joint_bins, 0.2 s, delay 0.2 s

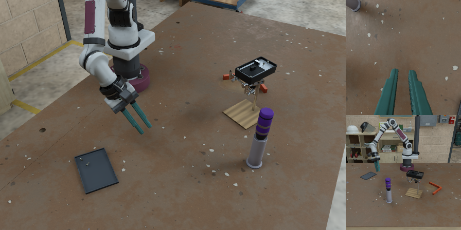R joints 64 31 112 28 52 101, 270 -289 115, 43 19 -88, -41 -83 -38, 17. Camera 682 -855 767, -37 66 -66, 87 49 1

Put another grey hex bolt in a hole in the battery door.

134 141 111 92 125 187 55
